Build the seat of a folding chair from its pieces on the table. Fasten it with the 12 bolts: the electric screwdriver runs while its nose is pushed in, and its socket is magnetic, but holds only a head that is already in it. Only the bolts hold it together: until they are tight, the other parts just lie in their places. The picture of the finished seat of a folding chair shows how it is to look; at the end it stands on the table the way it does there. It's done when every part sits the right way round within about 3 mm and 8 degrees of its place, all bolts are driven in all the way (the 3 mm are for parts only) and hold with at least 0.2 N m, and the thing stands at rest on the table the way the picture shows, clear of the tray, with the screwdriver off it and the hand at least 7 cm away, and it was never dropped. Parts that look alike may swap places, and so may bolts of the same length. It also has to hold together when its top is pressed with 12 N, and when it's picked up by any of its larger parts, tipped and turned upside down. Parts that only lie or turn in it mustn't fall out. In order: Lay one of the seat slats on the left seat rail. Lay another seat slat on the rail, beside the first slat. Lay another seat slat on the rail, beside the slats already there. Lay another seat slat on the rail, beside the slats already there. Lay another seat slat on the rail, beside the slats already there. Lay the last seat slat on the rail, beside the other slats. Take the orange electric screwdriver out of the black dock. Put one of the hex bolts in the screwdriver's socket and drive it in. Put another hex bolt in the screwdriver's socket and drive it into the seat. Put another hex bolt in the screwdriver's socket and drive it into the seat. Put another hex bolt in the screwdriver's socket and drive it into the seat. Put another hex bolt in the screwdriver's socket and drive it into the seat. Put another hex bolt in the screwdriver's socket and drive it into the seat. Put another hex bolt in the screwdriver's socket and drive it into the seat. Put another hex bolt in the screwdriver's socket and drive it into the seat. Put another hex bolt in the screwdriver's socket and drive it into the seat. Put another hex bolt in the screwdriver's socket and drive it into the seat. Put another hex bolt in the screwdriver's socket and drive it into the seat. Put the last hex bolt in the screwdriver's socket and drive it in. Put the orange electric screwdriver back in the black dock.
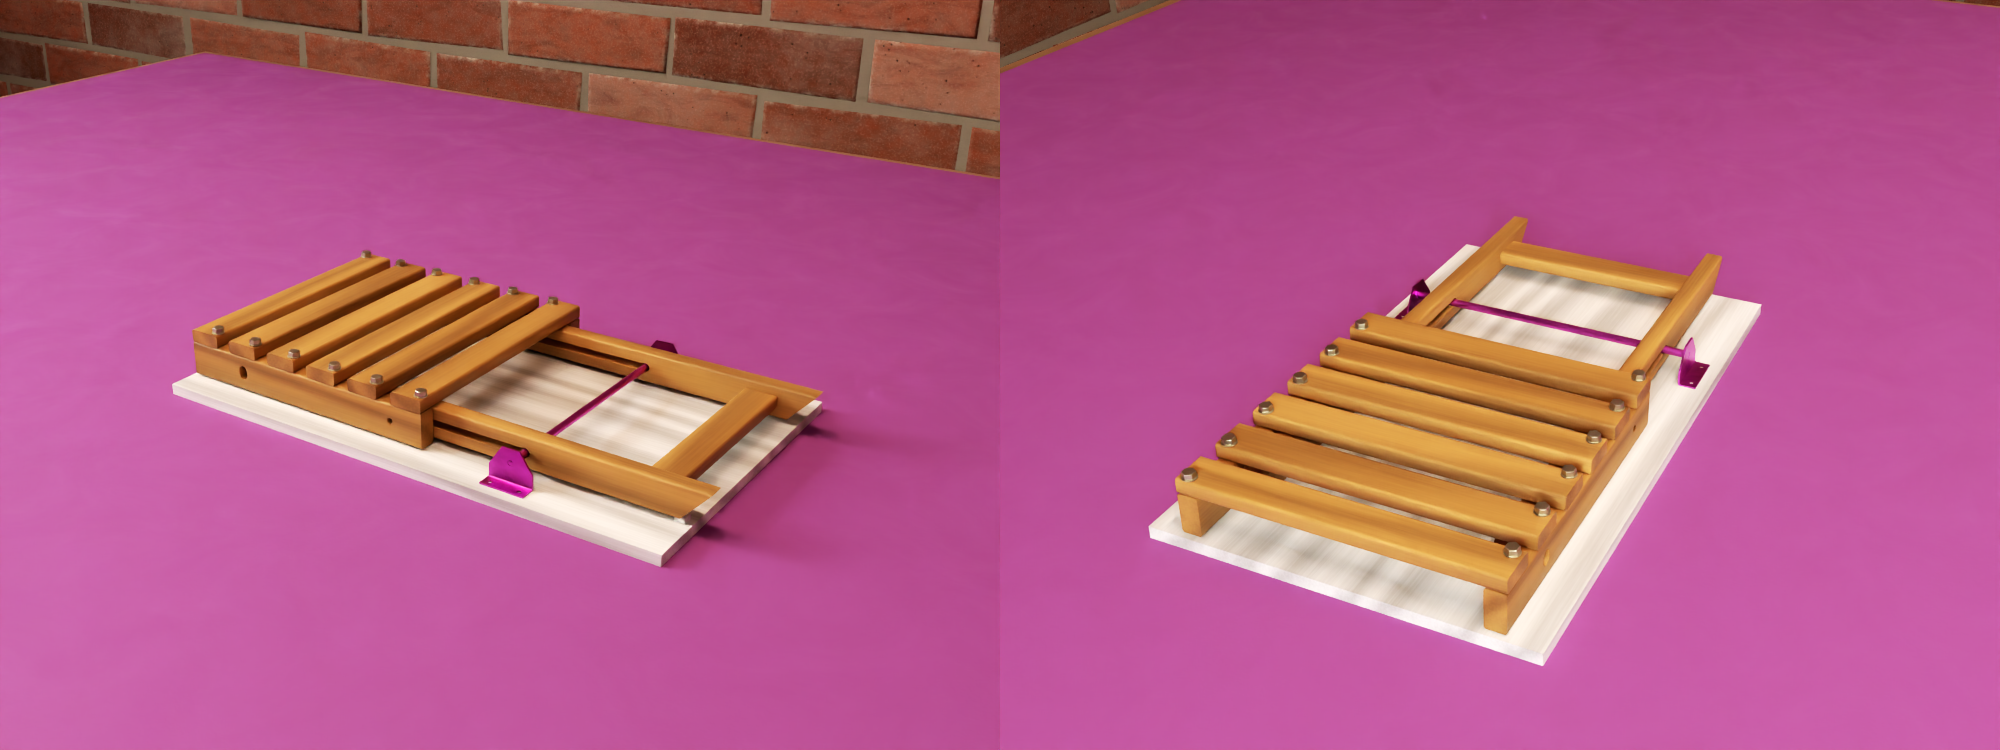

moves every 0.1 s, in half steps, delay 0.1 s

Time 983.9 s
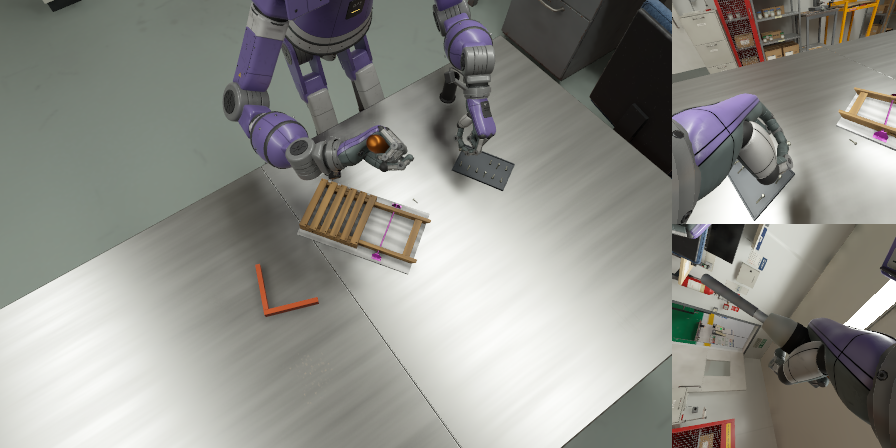C563 R532697379573492432556451566000t535562604i520536570m506535569r491532564e438727449 L568752424453581466445502583000t518459605i519447607m506455563r490457556e573736533

R529548520 L419492432461502558500
R525546517502500500500 L424500439464500552500e472508489
R524546515 L434504449469500545500e496500491
R526546515504502503500 L450504462475500534500
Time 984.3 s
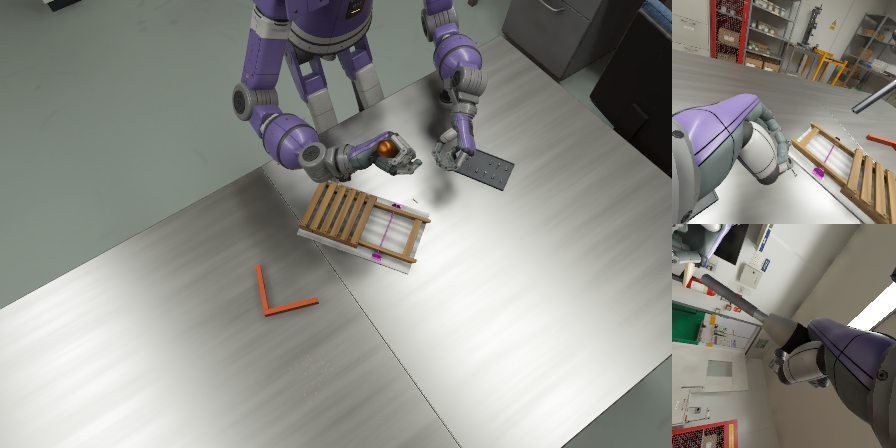C563 R536705382573492432556451566000t535562604i520536570m506535569r491532564e443731454 L553750413431554453445502583000t518459605i519447607m506455563r490457556e567738530

R526544515 L464504473481500525500
R523540517 L476504485489498514500
R519530516
R514524511 L498502500500500502500
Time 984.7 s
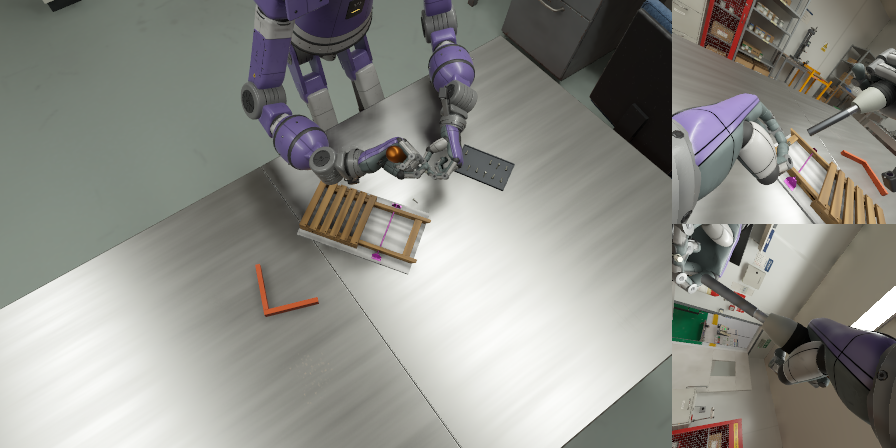C563 R541714385572493431557451565000t535562604i520536570m506535569r491532564e447734458 L548750409425541448444503583000t518459605i519447607m506455563r490457556e565738529

R509516506
R506510503
R504504503r499512488
R502502502
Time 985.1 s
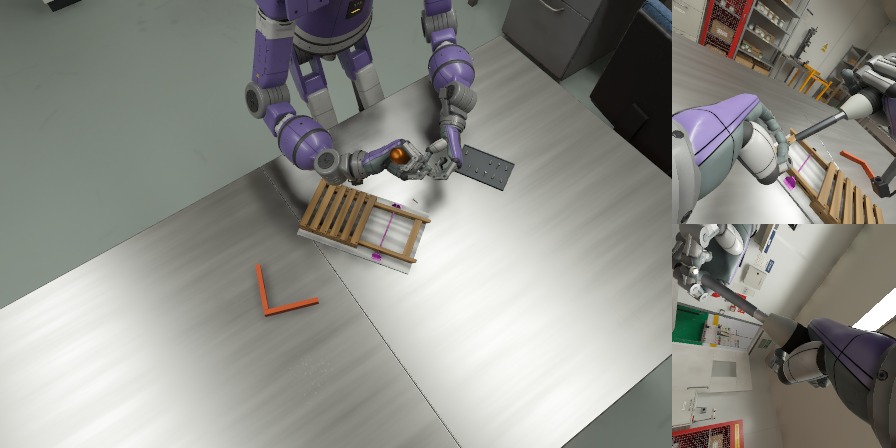C563 R543716386573493432557451565000t535562604i520536570m506535569r491532564e448734459 L548750409425541448444502583000t518459605i519447607m506455563r490457556e566738529

hold
Ri501511488
Rm499511489
hold
Lt500496499
R500498500500500500500
hold
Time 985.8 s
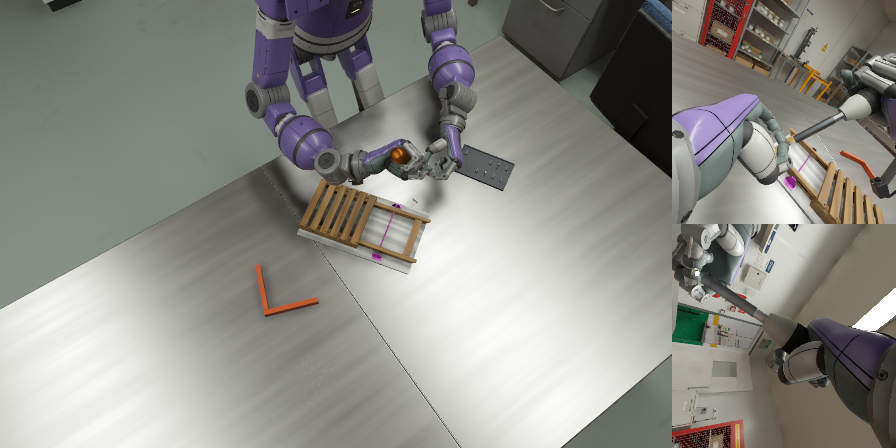C563 R543716386573493432557451565000t535562604i520536570m505535569r491532564e448734459 L548750409425541448444502583000t518459606i519447607m506455563r490457556e566738529

Li501505496
hold
hold
Rm500510489
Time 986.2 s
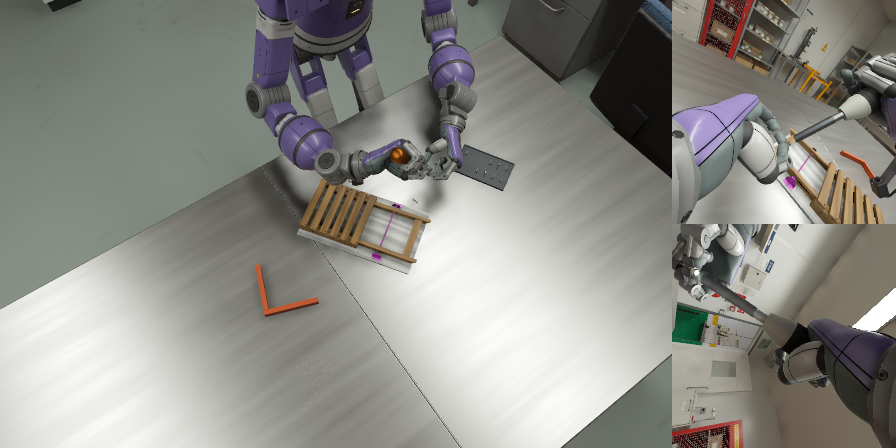C563 R543716386573493432557451566000t535562604i520536570m505535569r491532564e448735459 L548750409425541448444502583000t518459606i519447607m506455563r490457556e566738529

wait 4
Rr499511488
Rm501511489
hold
hold
R501500504498494498500
R502502509493486493500
R505504507492484490500
